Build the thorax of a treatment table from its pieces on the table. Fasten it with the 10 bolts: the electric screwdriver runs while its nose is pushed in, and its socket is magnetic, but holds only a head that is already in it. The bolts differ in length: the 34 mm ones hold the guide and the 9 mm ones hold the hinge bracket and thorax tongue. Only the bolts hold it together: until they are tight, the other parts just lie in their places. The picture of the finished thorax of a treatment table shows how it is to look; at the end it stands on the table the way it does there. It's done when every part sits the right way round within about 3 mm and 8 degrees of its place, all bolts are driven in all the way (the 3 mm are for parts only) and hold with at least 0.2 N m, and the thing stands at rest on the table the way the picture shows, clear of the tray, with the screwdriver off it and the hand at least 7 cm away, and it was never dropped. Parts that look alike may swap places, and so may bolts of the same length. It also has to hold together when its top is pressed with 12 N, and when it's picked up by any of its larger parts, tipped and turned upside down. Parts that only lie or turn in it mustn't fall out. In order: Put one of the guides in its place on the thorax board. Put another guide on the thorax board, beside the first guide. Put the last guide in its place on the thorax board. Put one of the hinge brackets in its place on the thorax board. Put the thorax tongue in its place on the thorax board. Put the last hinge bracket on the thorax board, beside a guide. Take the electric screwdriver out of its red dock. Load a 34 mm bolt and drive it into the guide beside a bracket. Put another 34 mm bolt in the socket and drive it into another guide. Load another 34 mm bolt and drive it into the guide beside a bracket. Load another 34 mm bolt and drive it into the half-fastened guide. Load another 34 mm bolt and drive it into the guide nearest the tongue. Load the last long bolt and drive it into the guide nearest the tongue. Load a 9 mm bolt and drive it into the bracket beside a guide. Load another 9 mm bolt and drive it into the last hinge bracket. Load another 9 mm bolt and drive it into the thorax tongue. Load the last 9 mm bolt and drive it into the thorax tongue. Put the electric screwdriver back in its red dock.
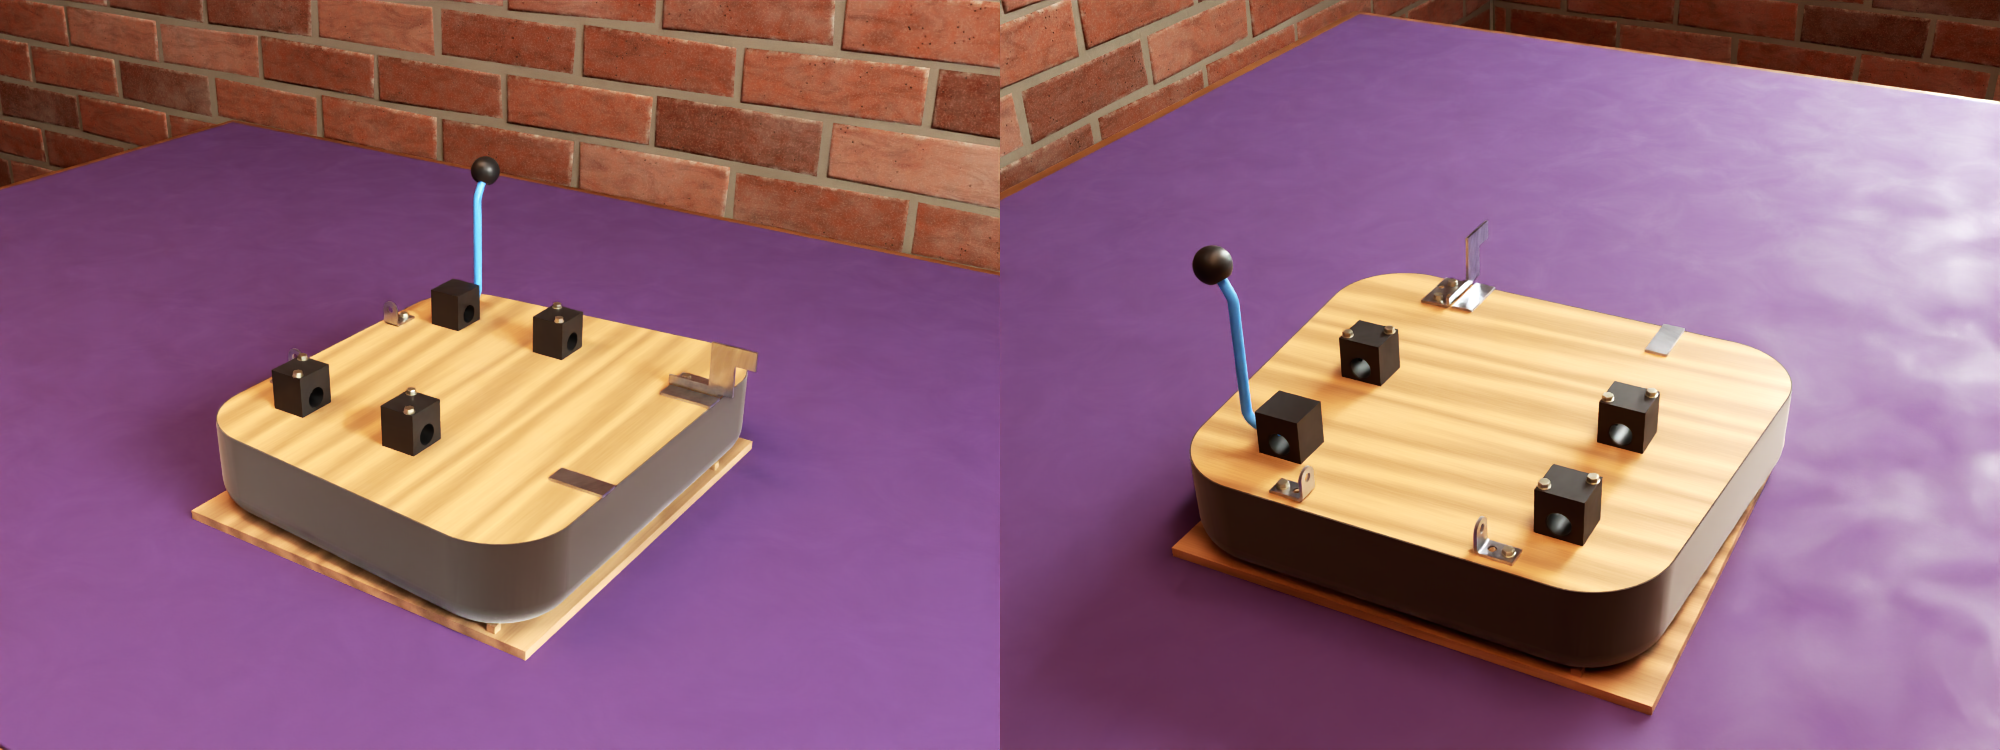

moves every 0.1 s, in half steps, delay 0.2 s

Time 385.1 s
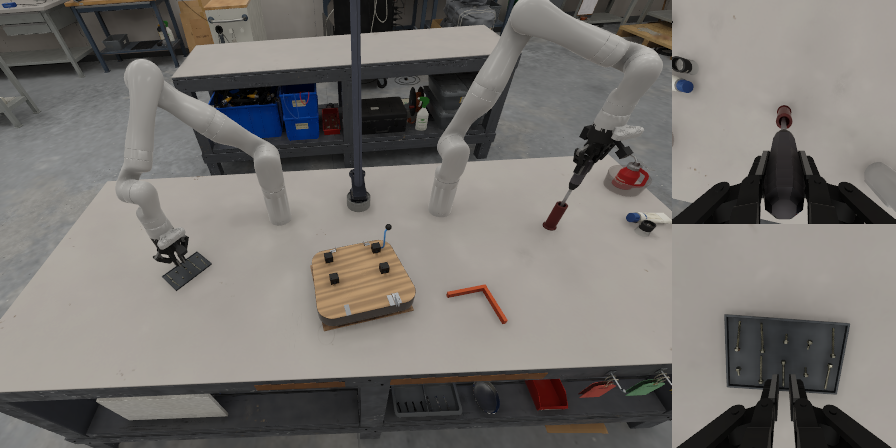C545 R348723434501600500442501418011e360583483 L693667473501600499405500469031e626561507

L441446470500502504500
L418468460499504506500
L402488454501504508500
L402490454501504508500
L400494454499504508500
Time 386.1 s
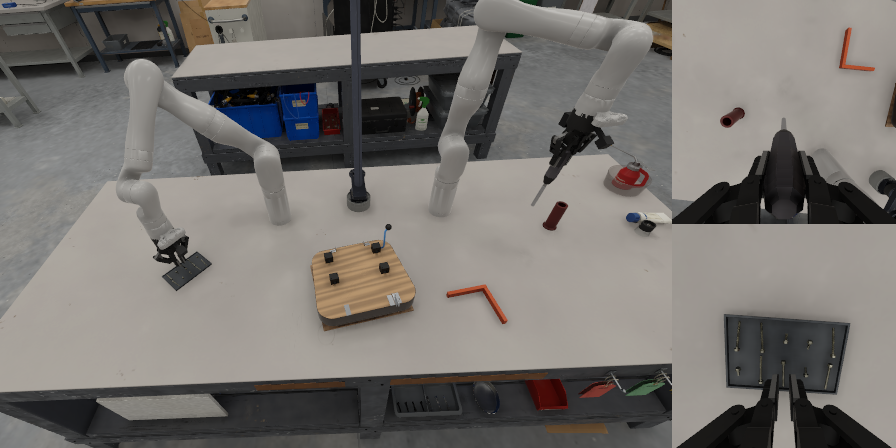C545 R348723434500600500442500418011e361583483 L655646455491600499404491474031e600556503

L406496455499504510500
L406494455499504508500
L406492459499504508500
L403492460499504508500
L403492462497504508500e478502502
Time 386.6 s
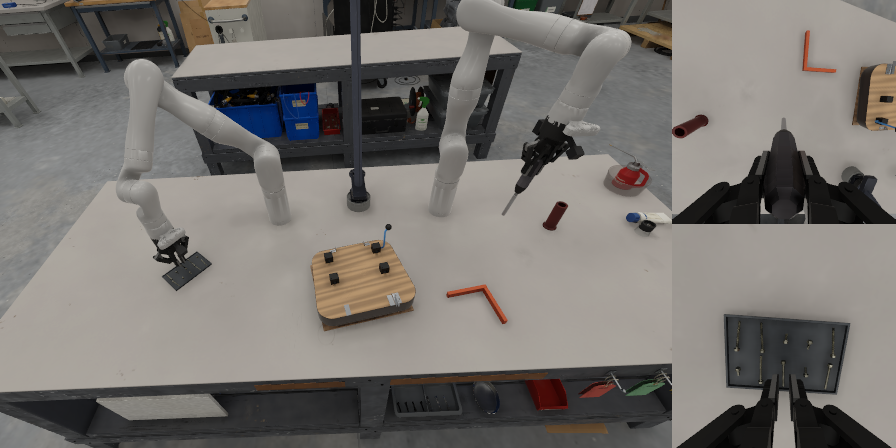C545 R348723434500600500442500418011e361583483 L632645445485599499404485477031e591556503

L399490462497504508500
L399490462499504508500
L399492460499504510500
L401492464499504510500
L401492468497504508500
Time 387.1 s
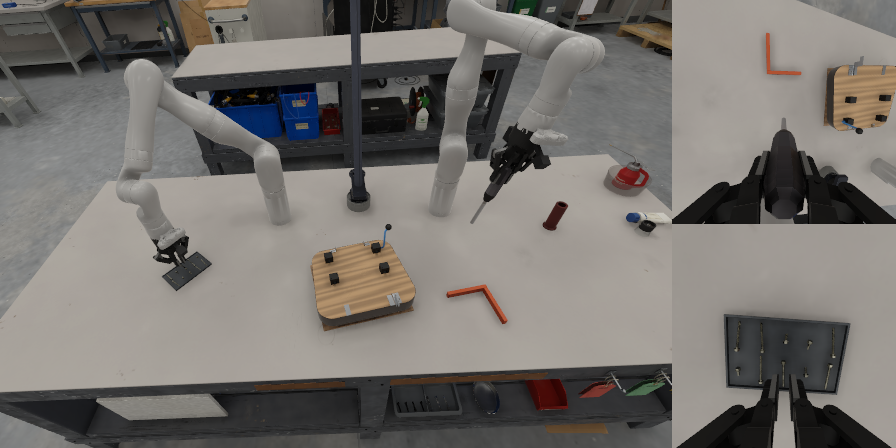C545 R348723434500600500442500418011e361583483 L603643433479598499404479481031e586556505

L398490470497504508500
L396490470497504508500
L396490474497504508500
L394492478497502510500e554500477
L393492484497502510500
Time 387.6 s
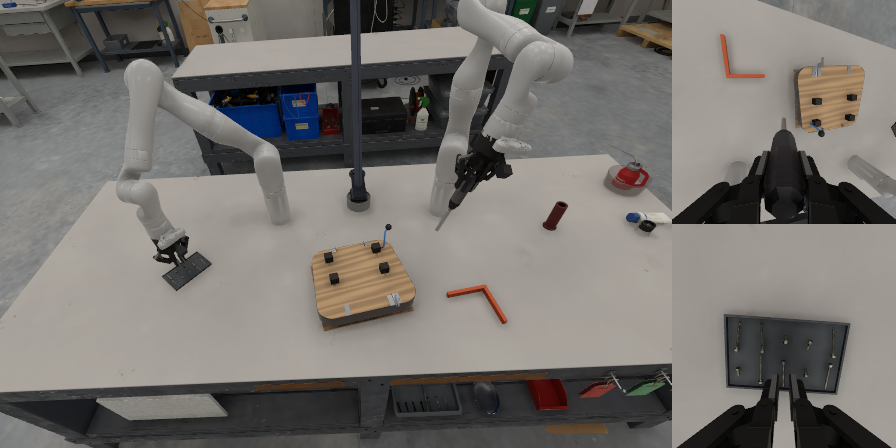C545 R348723434500600500442500418011e361583483 L579641426473596499405473484031e594556504

L391490489497504510500
L388488491497504508500
L391486487499504508500
L393486486497504508500
L393490486497504510500
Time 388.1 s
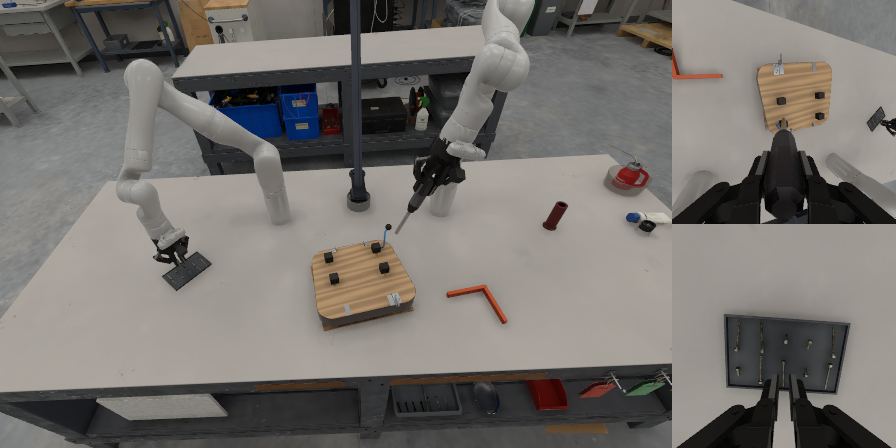C545 R348723434500600500442501418011e361583483 L548639421466594498407466488031e607557494

L393492488497504510500
L395492490497502508500
L394492492497502508500
L392492492495504510500e470518433
L393494486497504510500
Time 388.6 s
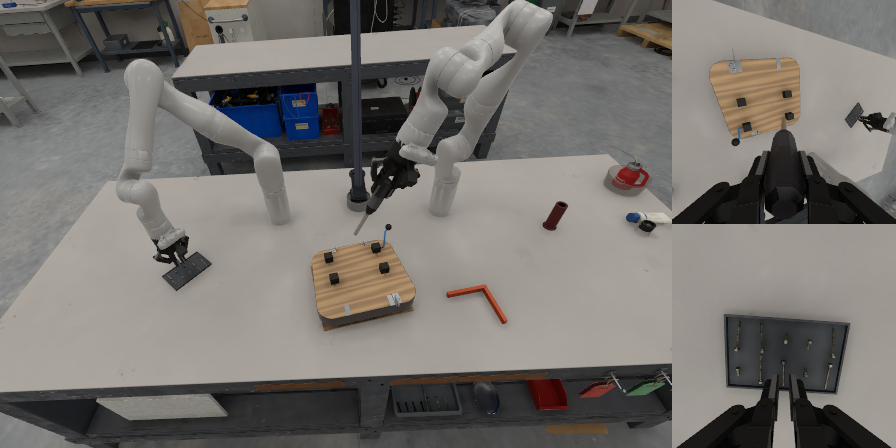C545 R348723434500600500442500418011e361583483 L519637418460591499409460491031e608560474

L391490485497504510500
L391488483495502508500
L395488484495502508500
L401492486497502508500
L411496485497502508500
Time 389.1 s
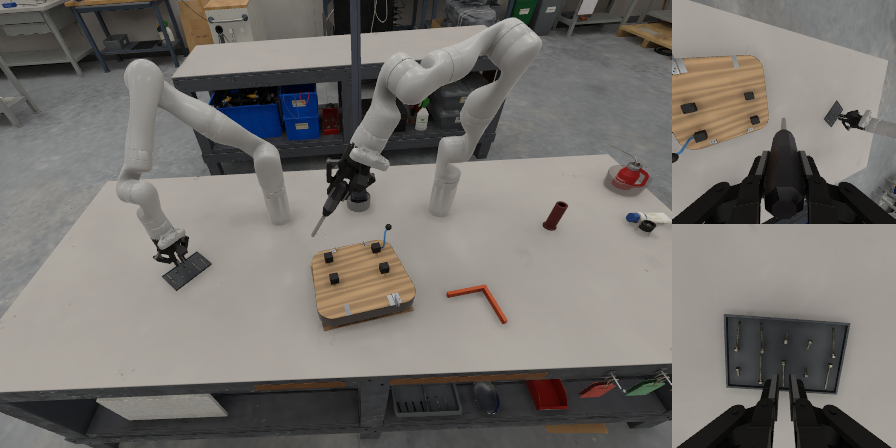C545 R348723434500600500442500418011e361583483 L493636416454589499411454495031e596566456

L427506491497502508500
L446518493e470518475
L466524495498500504500
L480520494
L492510497
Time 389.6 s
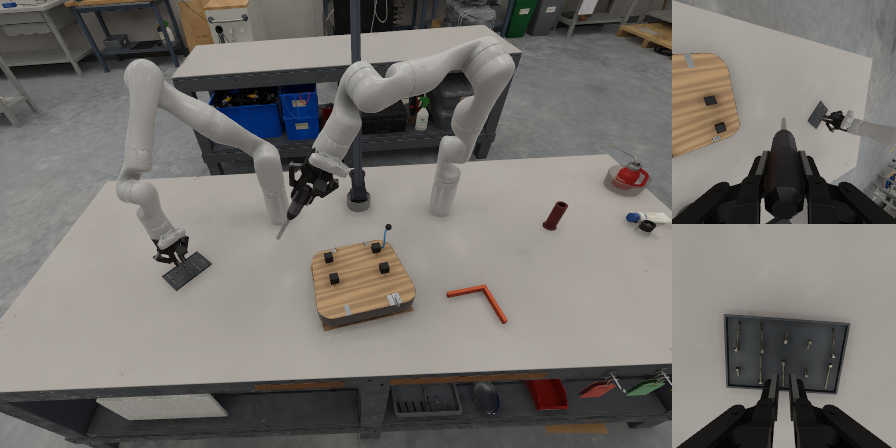C545 R348723434500600500442500418011e361583483 L470636413449586499414449497031e581572446

L498504498
hold
hold
hold
hold
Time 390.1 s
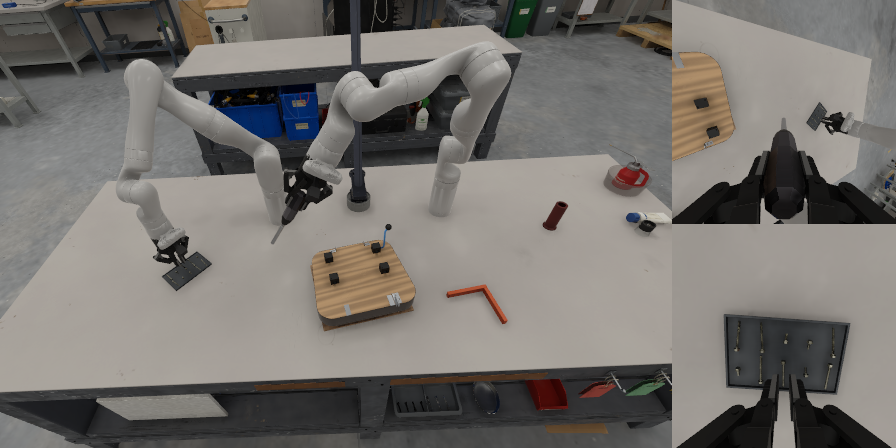C545 R348723434500600500442500418011e361583483 L466640413448586498414448497031e579574445

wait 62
R500504502
R500516502
R502524502
R502522500
R500514498
hold
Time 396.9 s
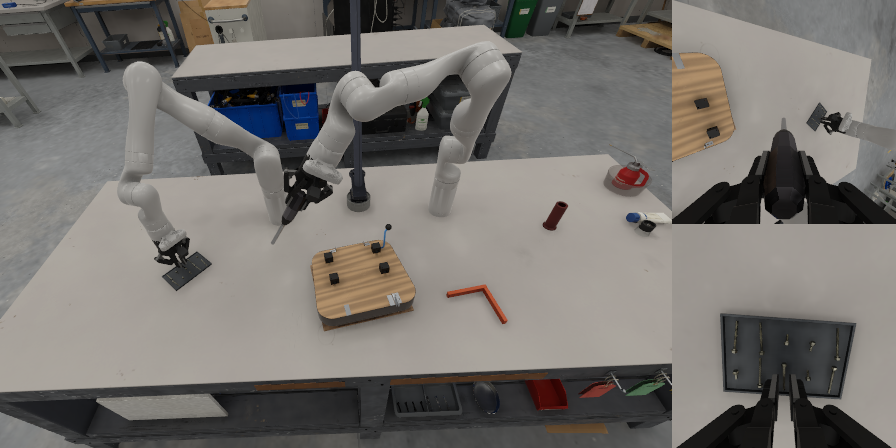C545 R348726435501600500442501418011e359584482 L466640413448586498414448497031e580574445

R500502500
R500500500
R500500500500500500497
hold
hold
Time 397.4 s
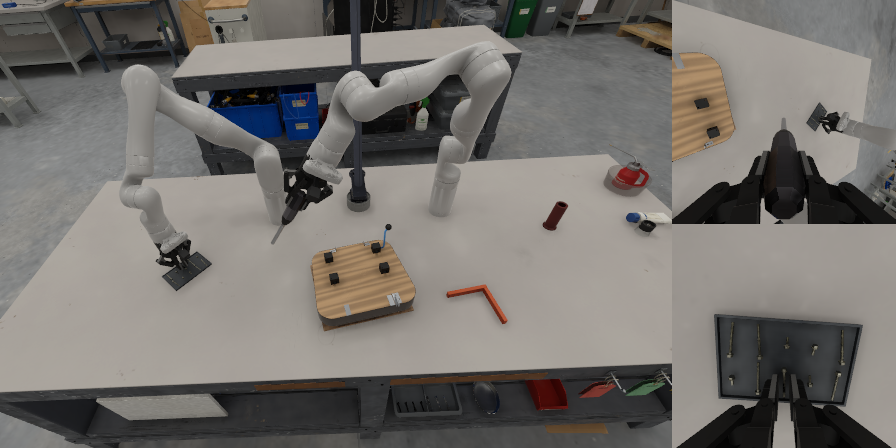C545 R348728434501600500442501418011e358585481 L466640413448586498414448497031e580574445

hold
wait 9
R502502496
R504504496
R504506496
hold
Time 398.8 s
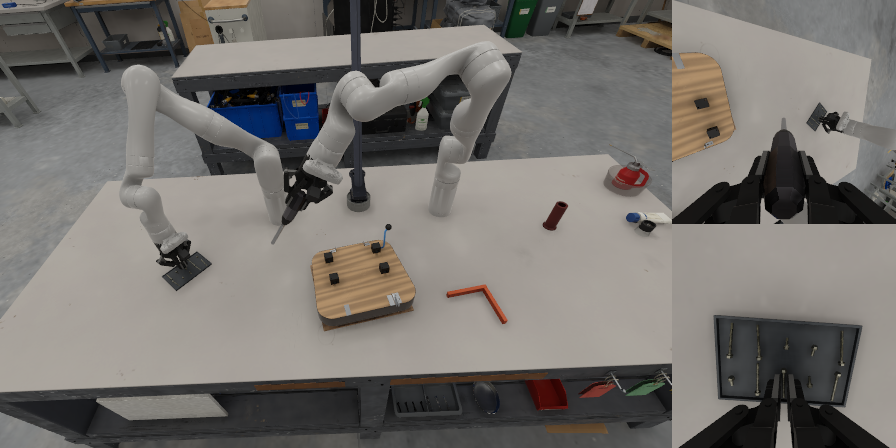C545 R348728434501600500442501418006e358585481 L466640413448586498414448497031e580574445

hold
R500500500500500500494
hold
hold
hold
hold
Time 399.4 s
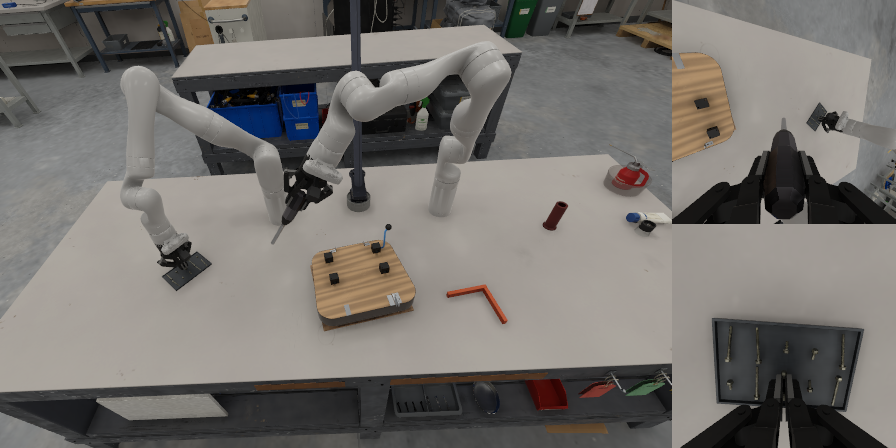C545 R349729434501600500442501418002e358586480 L466640413448586498414448497031e580574445

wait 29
R500498500
R500496498
R498492498
R498490500
R500480500
R504470500
